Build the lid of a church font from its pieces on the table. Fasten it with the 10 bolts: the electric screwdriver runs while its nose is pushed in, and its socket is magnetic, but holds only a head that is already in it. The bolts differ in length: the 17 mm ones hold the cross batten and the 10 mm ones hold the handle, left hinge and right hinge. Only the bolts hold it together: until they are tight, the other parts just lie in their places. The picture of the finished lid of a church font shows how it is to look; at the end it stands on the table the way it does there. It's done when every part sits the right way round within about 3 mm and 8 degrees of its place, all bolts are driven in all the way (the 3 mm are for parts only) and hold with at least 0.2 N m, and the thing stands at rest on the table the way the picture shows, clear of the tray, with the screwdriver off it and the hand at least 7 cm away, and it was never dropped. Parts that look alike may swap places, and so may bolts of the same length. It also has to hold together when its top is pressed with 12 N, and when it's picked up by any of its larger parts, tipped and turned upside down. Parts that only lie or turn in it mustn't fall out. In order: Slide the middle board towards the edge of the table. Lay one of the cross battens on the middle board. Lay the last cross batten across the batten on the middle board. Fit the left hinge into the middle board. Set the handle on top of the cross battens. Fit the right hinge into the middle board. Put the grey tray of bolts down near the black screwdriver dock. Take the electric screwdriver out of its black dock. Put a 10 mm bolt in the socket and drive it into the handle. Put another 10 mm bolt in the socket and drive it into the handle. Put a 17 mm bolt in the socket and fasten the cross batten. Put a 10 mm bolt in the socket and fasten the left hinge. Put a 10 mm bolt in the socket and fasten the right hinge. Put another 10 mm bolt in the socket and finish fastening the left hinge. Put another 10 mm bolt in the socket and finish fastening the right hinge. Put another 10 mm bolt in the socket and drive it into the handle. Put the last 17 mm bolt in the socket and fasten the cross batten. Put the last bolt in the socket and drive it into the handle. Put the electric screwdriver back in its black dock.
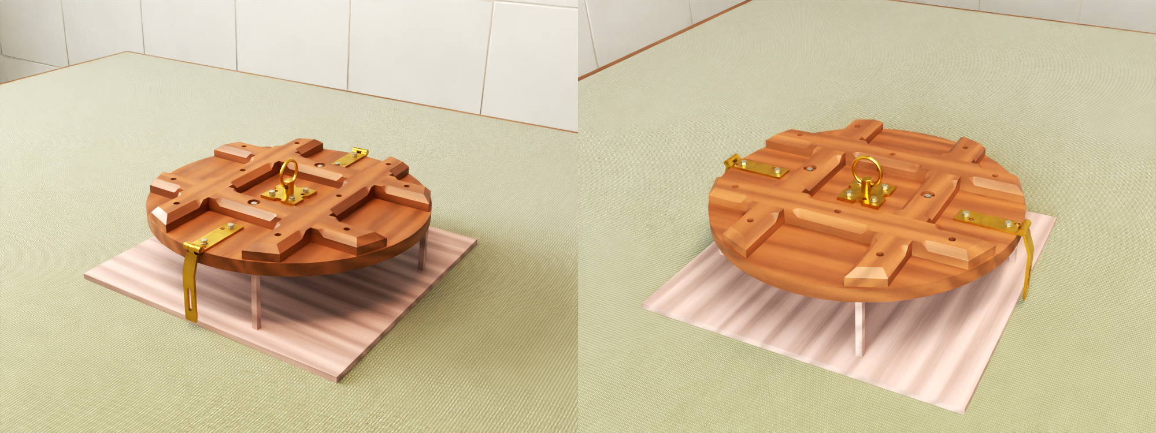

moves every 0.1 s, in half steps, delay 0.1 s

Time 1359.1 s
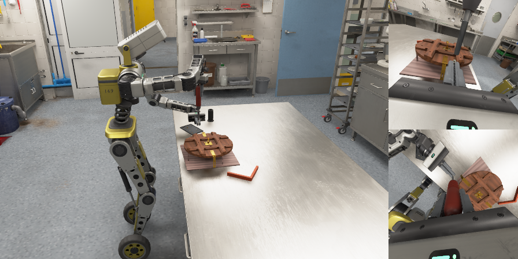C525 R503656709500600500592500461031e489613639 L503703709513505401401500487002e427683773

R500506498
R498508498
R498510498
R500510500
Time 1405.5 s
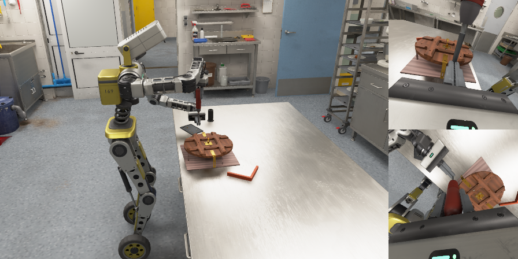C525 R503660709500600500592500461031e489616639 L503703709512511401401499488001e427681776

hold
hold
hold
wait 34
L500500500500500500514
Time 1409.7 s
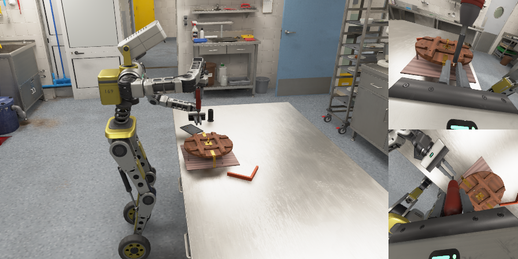C525 R503661709500600500592500461031e489616639 L503703709512510401401499488014e427681776

hold
L499500506
L497498518
R501496496 L494500533503496507500
R504490489 L492504545506494521500
R511488472 L490508547511490541500
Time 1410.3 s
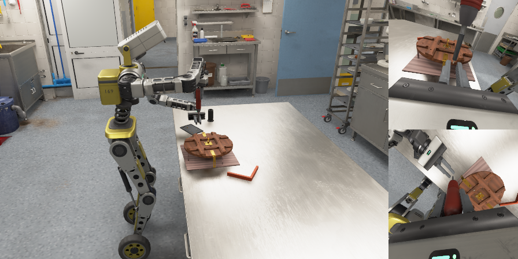C525 R503661709500600500592500461031e489616639 L503703712512511401401498487014e426681778

R520494447 L487514536518484558500
R527508426 L487520528522480571500
R533524415e495512424 L486520524521478575500
R531532418 L486520524521474577500e500466536
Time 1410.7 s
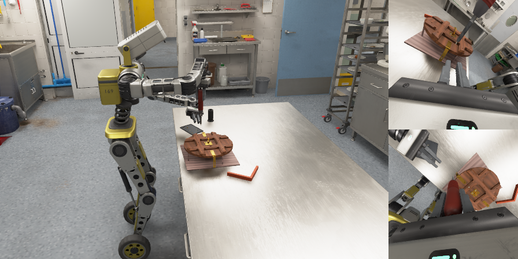C525 R507660699500600501592500461031e490617629 L500706721515529405411462474014e423675788

R522532433e490514441 L487520526521470575500
R514524454 L487522528522464571500e500474536
R508508477e495500481 L491518529525458567500
R501506492 L485524526525454567500e503476531
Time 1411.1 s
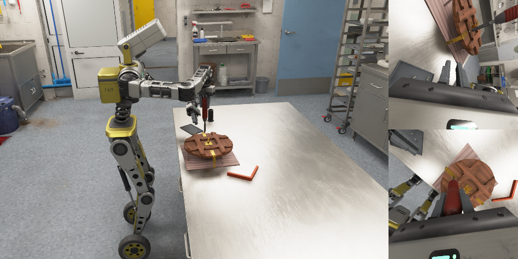C525 R512667684500600501592500461031e488620616 L498709726513551415451429450014e423667795

R500500500e500494498 L487516528523452563500
L483522527523450563500
R500498500 L487516528524446559500
L485520528525440553500
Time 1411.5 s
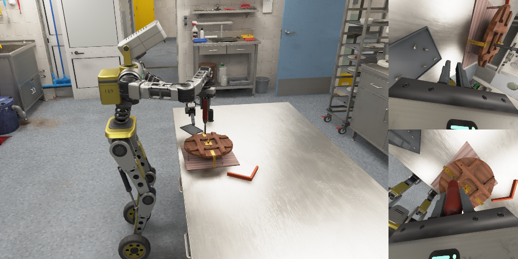C525 R513668683500600500592500461031e488620615 L494714732511571430508430429014e424662800

R498502502 L487520530524436547500
L487518530525434545500
L485518528527432545500
L485518528527432541503
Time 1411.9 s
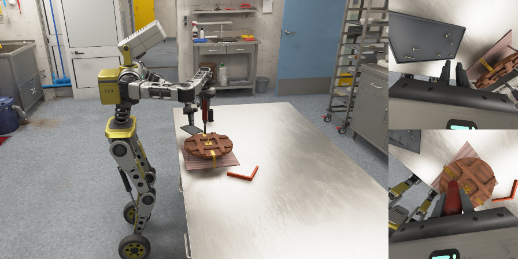C525 R512669683500600500592500461031e488620615 L491719739510586450562455436014e425658802

L487516528527430533500
R500498500 L487514528528426527494
L487514528528424523500
L487514528527424519500
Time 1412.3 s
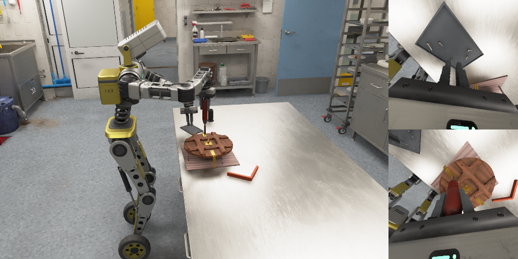C525 R512669683500600500592500461031e488621615 L488722745506596473595486473011e427659801

L485514530527428517500
L487512526524438514500
L491508517519456509500
L494504509511474506503
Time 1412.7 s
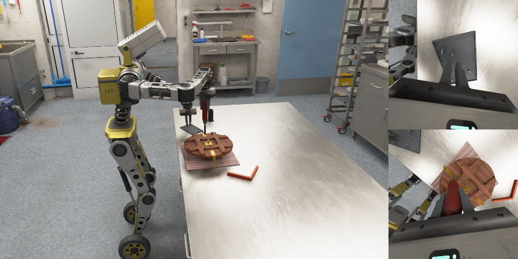C525 R512669683500600500592500461031e488621615 L485725751502600496596499527011e429662798

L497502504504488503500
L500500500500496500497
L500500500500500500500
hold
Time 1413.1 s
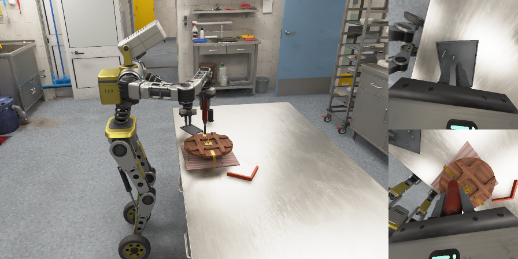C525 R512669683500600500592500461031e488621615 L485725752500600500594500535008e429662797

hold
hold
hold
hold
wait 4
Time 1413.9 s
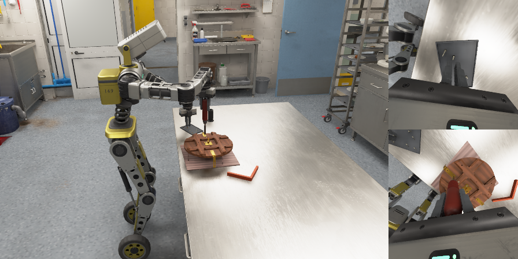C525 R512669683500600500592500461031e488621615 L485726752500600500594500534008e429662797

hold
hold
hold
hold
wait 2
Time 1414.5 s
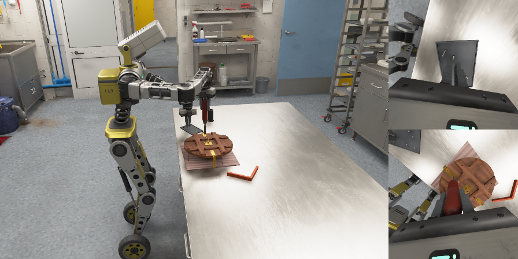C525 R512669683500600500592500461031e488621615 L485726752500600500594500534008e429662797

hold
hold
hold
hold
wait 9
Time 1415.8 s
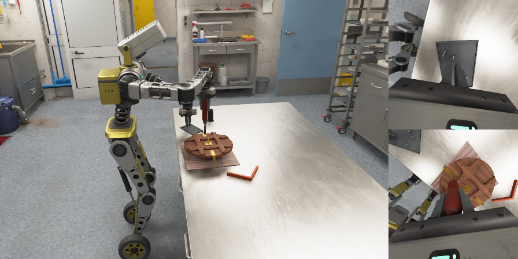C525 R512669683500600500592500461031e488621615 L485726752500600500594500534008e429662797

hold
hold
hold
hold
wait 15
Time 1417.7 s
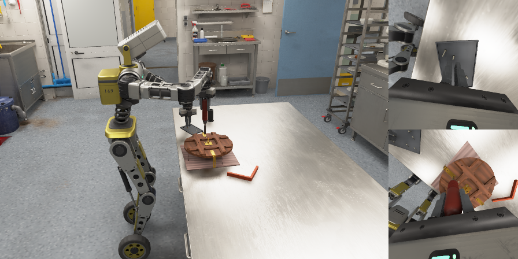C525 R512669683500600500592500461031e488621615 L485726752500600500594500534008e429662797

hold
hold
hold
hold
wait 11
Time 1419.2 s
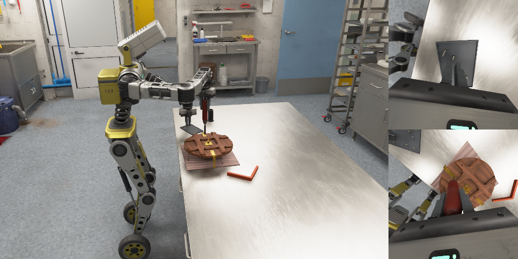C525 R512669683500600500592500461031e488621615 L485726752500600500594500534008e429662797

hold
hold
hold
hold
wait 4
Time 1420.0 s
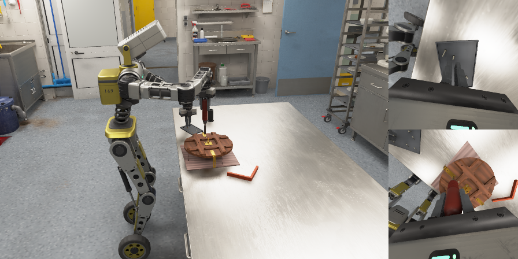C525 R512669683500600500592500461031e488621615 L485726752500600500594500534008e429662797

hold
L500502500
R500500500 L498506502
R500502500 L496512501
R500504498 L498516502
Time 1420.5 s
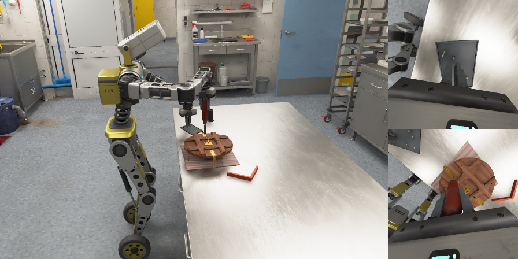C525 R512669683500600500592500461031e488621615 L485726752500600500594500534008e429662797

R500504498 L498518500500498500500
R500506500 L498516500
R500506500 L500512500
R500504500 L500508500
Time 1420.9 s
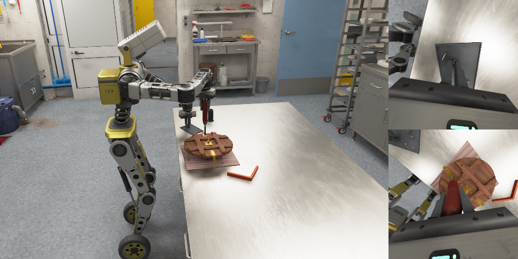C525 R512670683500600500592500461031e488621615 L484730752500600500594500535008e428664797

R500502500
R500500500
hold
L500502500500500500492
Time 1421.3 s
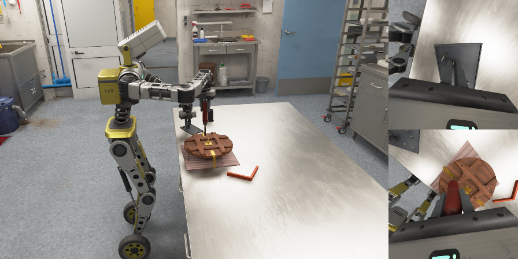C525 R512671683500600500592500461031e488622615 L484730752500600500594500535008e428664796

hold
hold
hold
hold
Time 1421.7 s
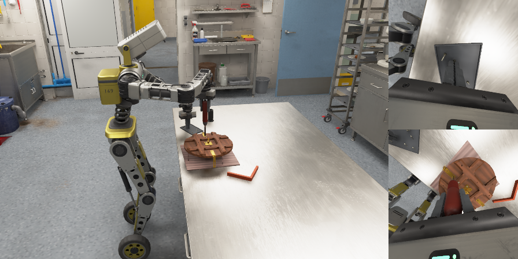C525 R512671683500600500592500461031e488622615 L484730752500600500594500535002e428664796

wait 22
R500500500 L500498500
R500504500 L498492500
R500506498 L498474498498504500500
R500512498 L501456496496510497500
L506454489489526494500
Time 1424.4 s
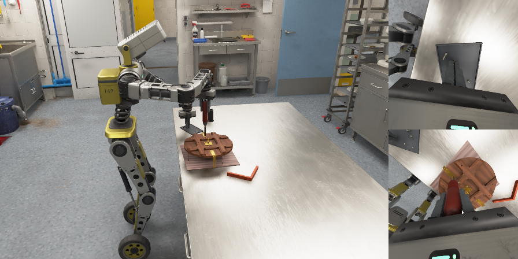C525 R512671683500600500592500461031e488622615 L484728752500600499594500534002e428663797

L512462478481546491500
L518474469476562486500
R500508500 L519484463471574483500
R500510500 L517488460469578480500
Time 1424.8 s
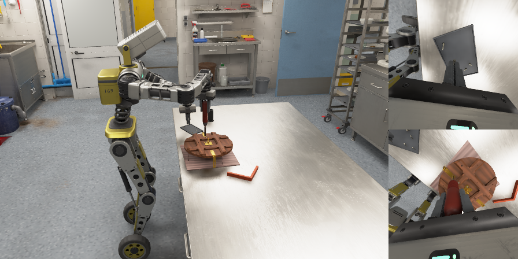C525 R512672683500600501592500461031e487622615 L486720747505599486600495504002e428659800

L517488460470578476500
L517488460471576468500
L517488462472574461500
L517488462473572457500
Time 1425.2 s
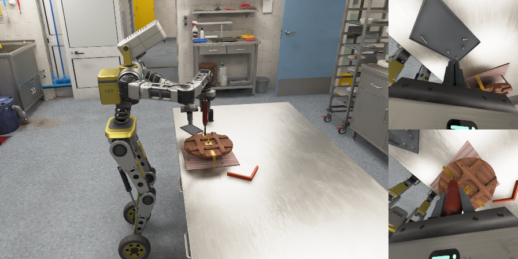C525 R512672683500600500592500461031e488622615 L490717739507592461584473452002e427658801

R498510500 L516486464473570455500
L516486464472568450500
R500510500 L516484464473564446500
L517486462476558441500
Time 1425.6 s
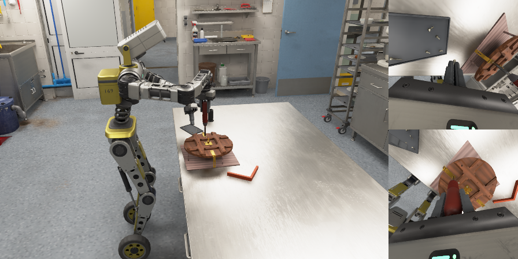C525 R512672683500600500592500461031e488622615 L493714731510578439536440429002e426660800

L517486462475554435500
L516486464475552433500
L516484466476550431500
L514486466476546429500
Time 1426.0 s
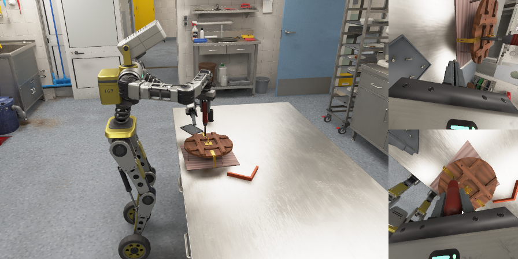C525 R512672683500600500592500461031e488623615 L497711723513560421475425439002e425666796

L514486466477540425500
R500510500 L516484464477532421500
L516482464478526419500
L514482466477524421500
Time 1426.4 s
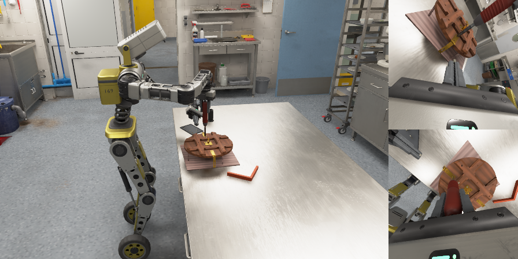C525 R512673683500600500592500461031e488623615 L501707715515534407419451469002e425676785

R500510500 L513484470479522423500
L512486476483516438500
L507490483489510457500
L503494492494506477500
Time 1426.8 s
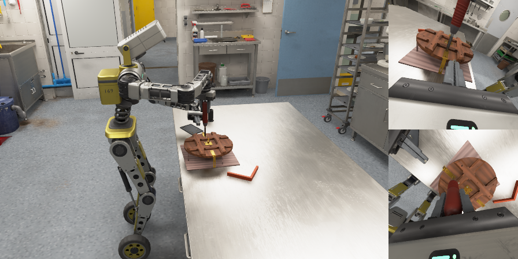C525 R512673683500600500592500461031e488623615 L503704709513513402401494486002e427681776

hold
R498510500
L502502500
hold
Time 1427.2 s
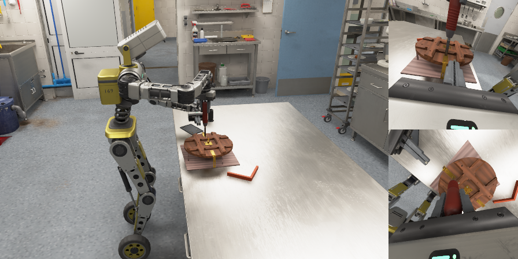C525 R512673683500600500592500461031e488623615 L503703708512510401401500488002e427681775

hold
hold
R500508498 L500500500
hold
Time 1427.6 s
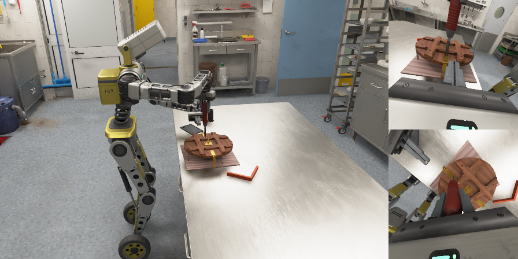C525 R512673683500600500592500461031e488623615 L503703708512510401401500488002e428681775

hold
hold
hold
hold
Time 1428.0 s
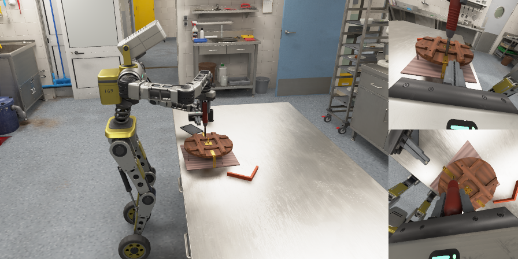C525 R512673683500600500592500461031e487623615 L503703708512510401401500488002e428681775

hold
hold
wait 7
R498506500
R498502500
